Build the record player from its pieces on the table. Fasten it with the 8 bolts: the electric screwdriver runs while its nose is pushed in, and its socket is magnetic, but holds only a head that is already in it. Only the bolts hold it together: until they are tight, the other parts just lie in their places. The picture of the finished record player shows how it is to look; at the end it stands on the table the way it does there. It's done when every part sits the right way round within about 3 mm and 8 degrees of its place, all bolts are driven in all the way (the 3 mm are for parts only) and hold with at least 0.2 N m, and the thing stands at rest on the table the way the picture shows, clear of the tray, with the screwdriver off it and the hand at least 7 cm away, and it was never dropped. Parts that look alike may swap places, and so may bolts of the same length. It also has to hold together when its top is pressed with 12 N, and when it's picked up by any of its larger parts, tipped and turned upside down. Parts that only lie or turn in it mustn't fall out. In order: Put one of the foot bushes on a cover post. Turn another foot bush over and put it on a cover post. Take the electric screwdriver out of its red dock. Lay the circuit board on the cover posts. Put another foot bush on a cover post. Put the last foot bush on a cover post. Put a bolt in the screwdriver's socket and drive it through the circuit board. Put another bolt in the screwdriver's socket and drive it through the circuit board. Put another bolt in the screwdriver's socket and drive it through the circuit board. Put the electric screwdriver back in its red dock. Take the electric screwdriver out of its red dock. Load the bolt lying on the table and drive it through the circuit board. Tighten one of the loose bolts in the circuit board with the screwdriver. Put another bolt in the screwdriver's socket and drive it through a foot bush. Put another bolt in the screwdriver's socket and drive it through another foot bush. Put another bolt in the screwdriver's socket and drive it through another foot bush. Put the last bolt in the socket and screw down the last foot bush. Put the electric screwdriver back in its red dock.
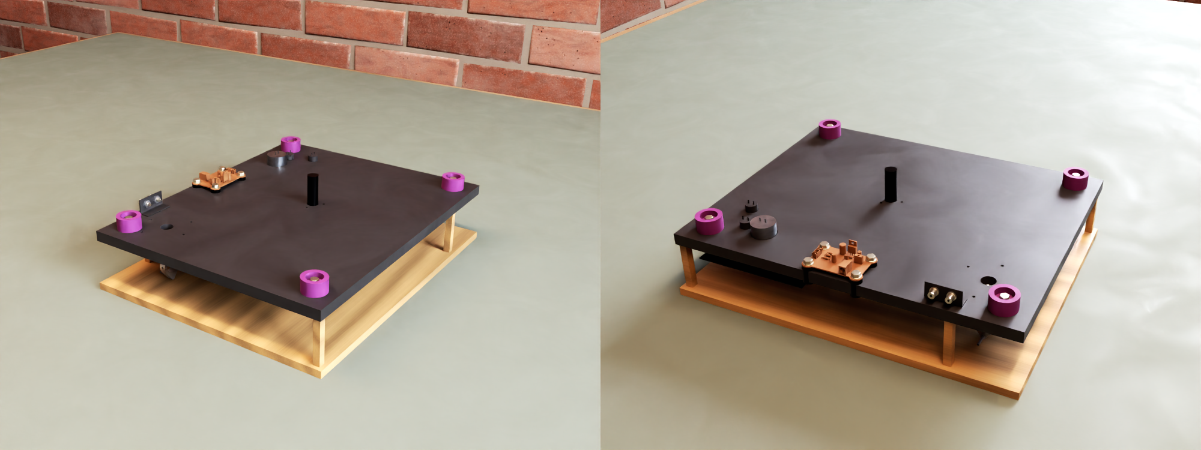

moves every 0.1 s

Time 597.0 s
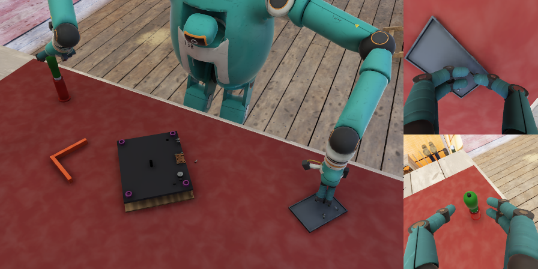C545 R369675523451570552579510560053t500465645i512535646m488535646e389595550 L592724406500600500531500595008t500513629i512488631m488488631e623633466

R490486511473507483500t500513498i500489499m500490499
R490489510473508482500t500495501i500502501m500503501
R489496511475508481500i500506501m500506501
R489497511475508481500
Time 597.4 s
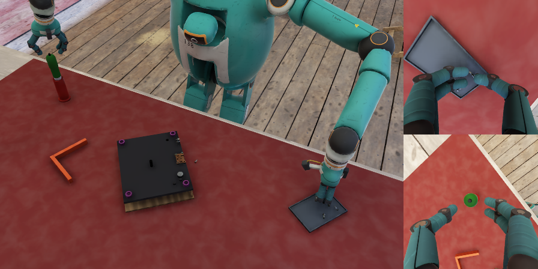C545 R366672527480595522589508546052t500465645i512534647m488534647e385593581 L592724406500600500531500595008t500513629i512488631m488488631e623634467

R490500511478508482500
R491503509483507485500t500499500
R494503506488505490500
hold
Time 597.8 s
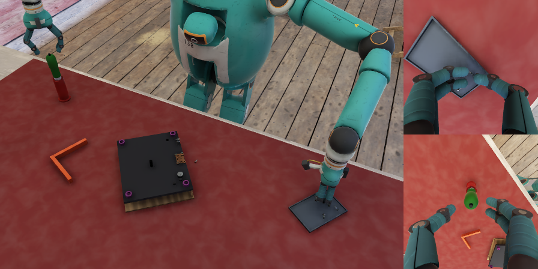C545 R363673530500600500593500536055t500463645i512536647m488536647e386598598 L591723406500600500531500595008t500513629i512488631m488488631e623634467

R500500500499500499500
hold
hold
hold
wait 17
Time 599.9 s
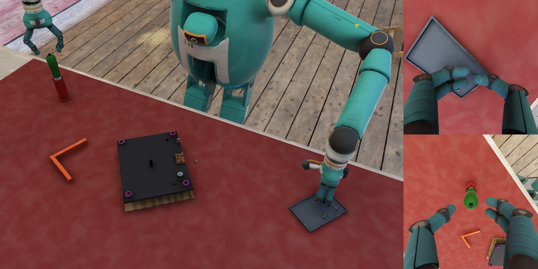C545 R363673530500600500593500537056t500463645i512536647m488536647e386598599 L592723406500600500531500595008t500513629i512488631m488488631e623633467

R500505500
R500515500
R500527500501500500500
R500536500502500499500
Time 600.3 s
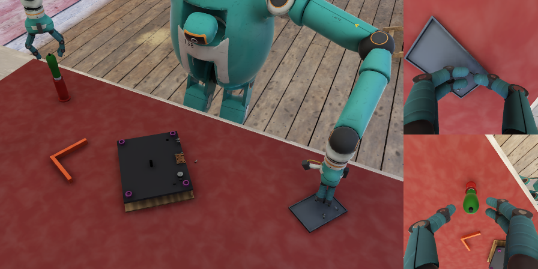C545 R363679530500600501593500537056t500463645i512536647m488536647e385598597 L592723406500600500531500595008t500513629i512488631m488488631e623633467

R500537500
R500532500
R500525500500501500500t500505500i500495500m500495500
R500517500
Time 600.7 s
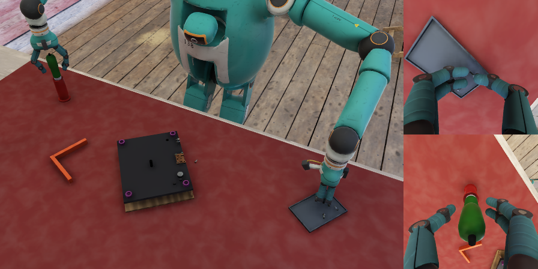C545 R363694530501600502593498536054t500464645i512535647m488535647e384601591 L591723406500600500531500595008t500513629i512488631m488488631e623633467

R500510500t500505500i500495500m500495500
Rt500505499i500497499m500496499
Rt500510498i500492499m500492499
Rt500501500i500499500m500499500
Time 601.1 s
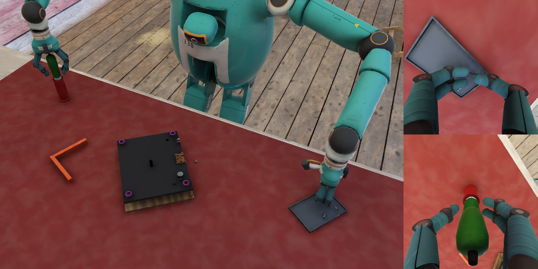C545 R363696530501600502593498536040t500471645i512529646m488529646e383601590 L591723406500600500531500595008t500513629i512488631m488488631e623633467

Rt500498501
Rm500503501
hold
Rt500499500m500501500
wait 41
R500501500
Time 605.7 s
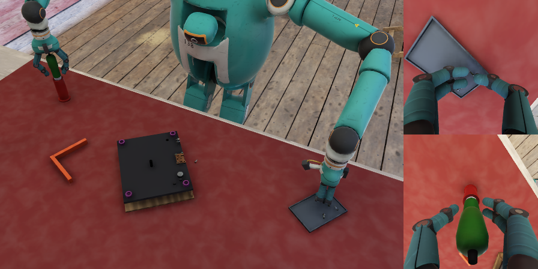C545 R363696530501600502593498536043t500469646i512529646m488530647e383601590 L592723406500600500531500595008t500513629i512488631m488488631e623633467

R500503500
R500505500
R501506500
R501506500
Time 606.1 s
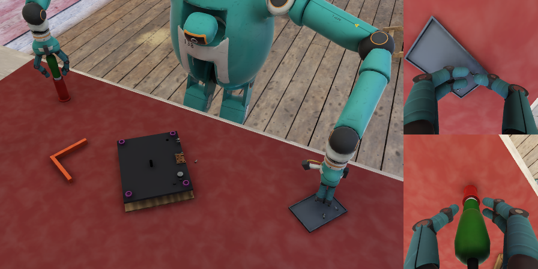C545 R363698530501600502593498536043t500469646i512529646m488530647e383602589 L592723406500600500531500595008t500513629i512488631m488488631e623633467

R500506500
R500506500
R500506500
R500507501
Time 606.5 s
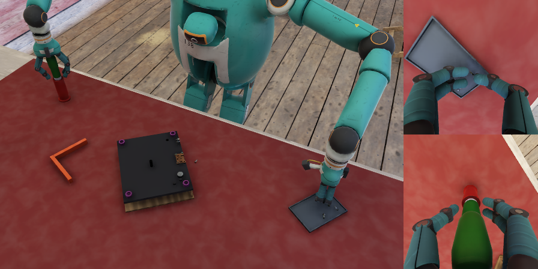C545 R363700529501600502593499536043t500469646i512529646m488530647e383602588 L592723406500600500531500595008t500513629i512488631m488488631e623633467

Rt500501500i500499500m500499500
Rt500505500i500495500m500495500
hold
Rt500505500i500495500m500495500
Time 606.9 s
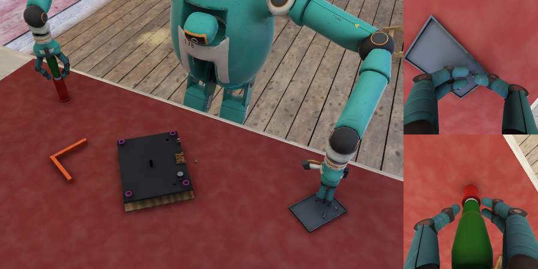C545 R363700529501600502593499536036t500473646i512526646m488526647e383602588 L592724406500600500531500595008t500513629i512488631m488488631e623634467

Rt500505500i500496500m500495500
Rt500505500i500496500m500495500
Rt500505500i500496500m500495500
Rt500505500i500496500m500495500
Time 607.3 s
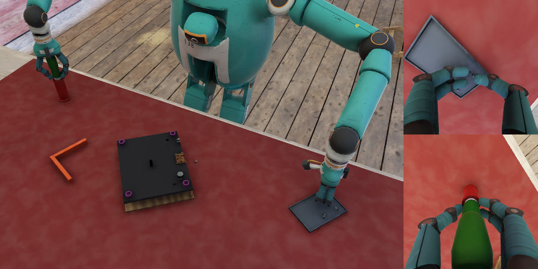C545 R363700529501600502593499536026t500478646i512521646m488521647e383602588 L592724406500600500531500595008t500513629i512488631m488488631e623634467

Rt500502500i500496500m500495500
Rt500499500i500501500m500495500
Rt500506498i500496499m500496499
Rt500516494i500490496m500490496
Rt500524489i500483494m500484493
Rt500525488i500482493m500483492
Rm500483493
R500506502t500524489
hold
hold
hold
hold
hold
Rm500483493
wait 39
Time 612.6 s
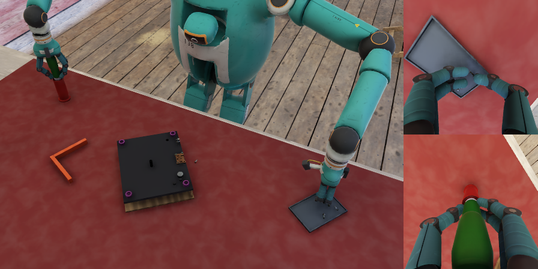C545 R363700529500600502593499536019t500481645i512519646m488517646e383602588 L592723406500600500531500595008t500513629i512488631m488488631e623633467

L493499502500493500500
L484498506500483500500
L474498510500473500500
L466498513500464500500
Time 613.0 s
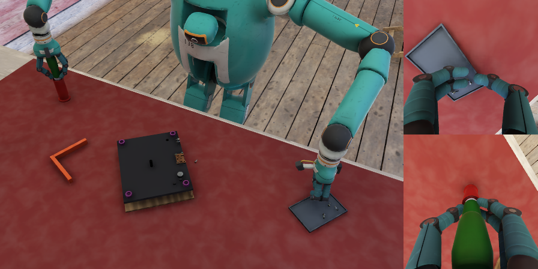C545 R363700529500600502593499536019t500481645i512519646m488517646e383602588 L585723409500600500508500600008t500513629i512488631m488488631e622633466

L460498515500458500500
L459498516500456500500
L459498516500456500500
L459498515500456500500
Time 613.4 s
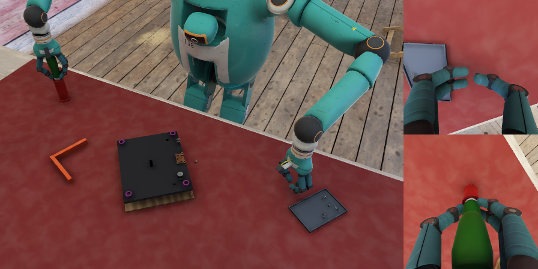C545 R363700529500600502593499536019t500481645i512519646m488517646e383602588 L568722416500600500446500584008t500513629i512488631m488488631e619636463

L459498515500456500500
L460498515500456500500
L460498515500456500500
L459499516500456501500
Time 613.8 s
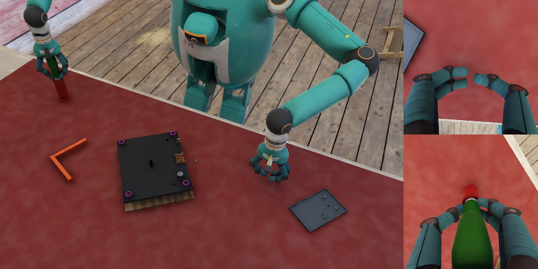C545 R363700529500600502593499536019t500481645i512519646m488517646e383602588 L550721423501600500405501532008t500513629i512488631m488488631e612642459

L460499516500456500500
L460499514500456500500
L460499513500456500500
Rm500482492 L461498514500456500500
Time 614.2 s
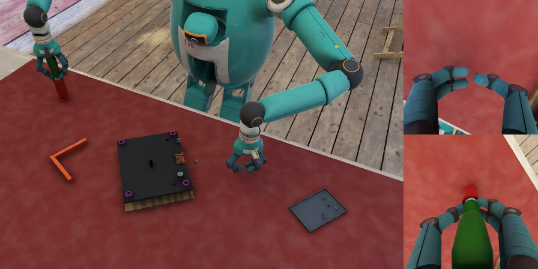C545 R363700529500600502593499536019t500481645i512519646m488517646e383602588 L533721429500600500406500467008t500513629i512488631m488488631e601650455

L461497515500456500500
L460497516500456500500e470515492
L458496516500456500500
L458497517500456500500
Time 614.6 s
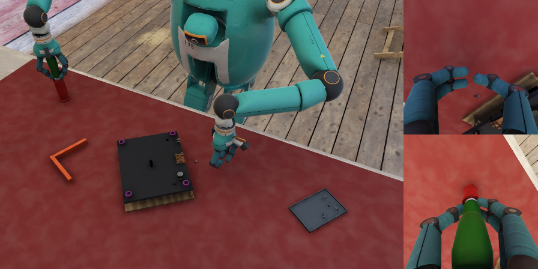C545 R363700529500600502593499536019t500481645i512519646m488517646e383603589 L515719437501600500447501415008t500513629i512488631m488488631e587657452

Rm500483493 L459497516500457501500
L460499516500457500500
L465499514500461500500
L472499511500469500500
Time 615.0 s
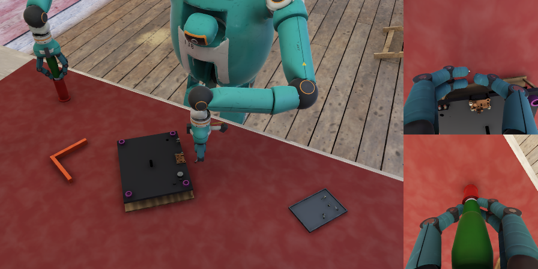C545 R363700529501600502593499536019t500481645i512519646m488517646e383603589 L498718443500600500507500400008t500513629i512488631m488488631e572664453

L482499507500481500500
L492499503500492500500
L498500500
hold
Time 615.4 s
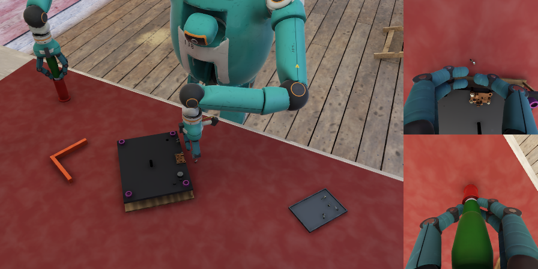C545 R363700529501600502593499536019t500481645i512519646m488517646e383603589 L493718445500600500525500403008t500513629i512488631m488488631e567665454

hold
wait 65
L500503500
L503509501
L505514502
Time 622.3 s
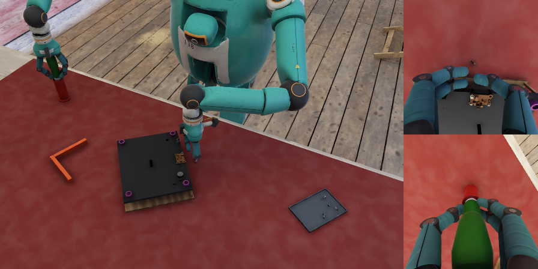C545 R363700529501600502593499536019t500481645i512519646m488517646e383603589 L494719445500600500525500403008t500513629i512488631m488488631e568666454

L506515501499499500500
L505515501
L506516501500499500500
L505515501
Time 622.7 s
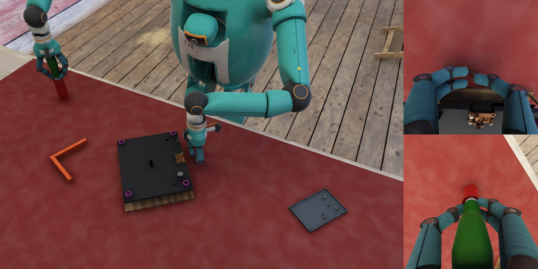C545 R363700529501600502593499536019t500481645i512519646m488517646e383603589 L497726446500600500526500403008t500513629i512488631m488488631e571669456

L502511501
L500508501
L500506500
L500504500
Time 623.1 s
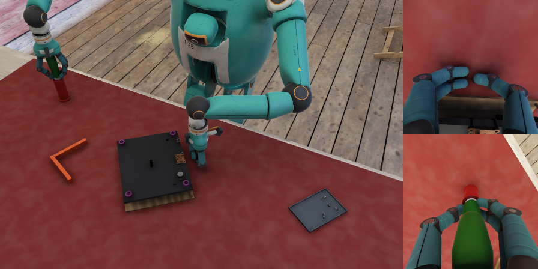C545 R363700529501600502593499536019t500481645i512519646m488517646e383603589 L498730446500600500526500403008t500513629i512488631m488488631e572670457

L499502500
Lt500497500i500503500m500503500
Lt500494500i500505500m500505500
hold
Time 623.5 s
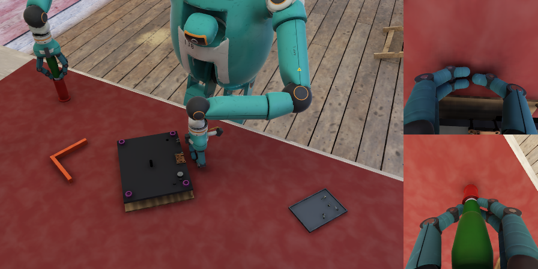C545 R363700529501600502593499536019t500481645i512519646m488517646e383603589 L497730446500600500526500403001t500510629i512492630m488491630e571670457

Lt500496500i500505500m500505500
Lt500499500i500501500m500502500
L500500500t500499499i500502499m500502499
L500499500t500495497i500504498m500504498
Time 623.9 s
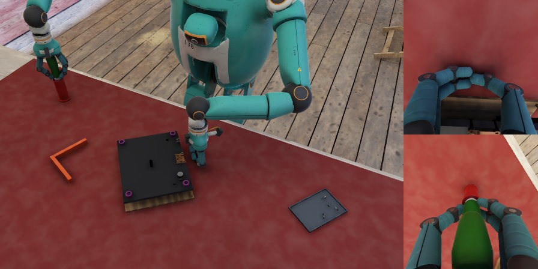C545 R363700529501600502593499536019t500481645i512519646m488517646e383603589 L498730446500600500526500403000t500507629i512494630m488494630e571671457

L500496500t500493496i500506497m500506497
L499493500t500494496
L499494499t500496497
Lt500495497
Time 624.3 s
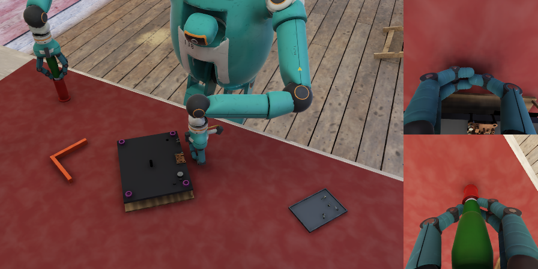C545 R363700529501600502593499536019t500481645i512519646m488517646e383603589 L498728446500600500526500403000t500505628i512497629m488496629e572670456

L499500500i500504498m500505498
Lt500494496
hold
Li500504498m500506497
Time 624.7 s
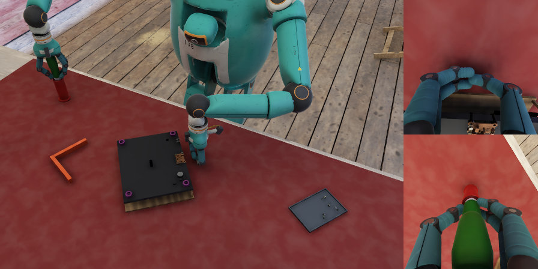C545 R363700529501600502593499536019t500481645i512519646m488517646e383603589 L498728446500600500526500403000t500505628i512497629m488496630e572670456

hold
hold
Li500504498
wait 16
R500505502 L500500500500501501500
R500500502 L503497499501506506500
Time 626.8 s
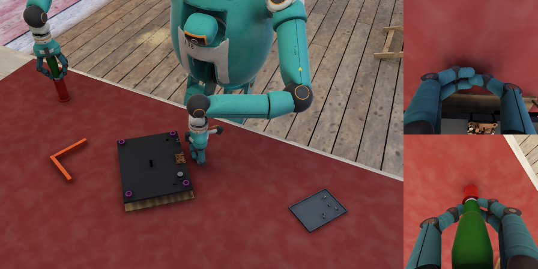C545 R363700529501600502593499536019t500481645i512519646m488517646e383603589 L498728446498600500524501403000t500505628i512498629m488496630e572670456

R500494502 L506494497502511513500
R500483501 L510491495502516519500
R501473500 L513489495500520523500
R502466499i500482493 L514489495499522526500
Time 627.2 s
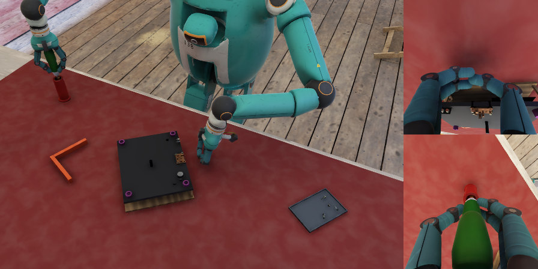C545 R363691529501600502593499536019t500481645i512519646m488517646e383601592 L501723444469595506497505400000t500505628i512498629m488496630e589668459

R501463499 L513490495498522527500t500493496
R500462499 L513491495495520527500
R503464496 L513491496493519527500t500494496
R514471484e501491492 L513491496491518528500t500495497m500505498
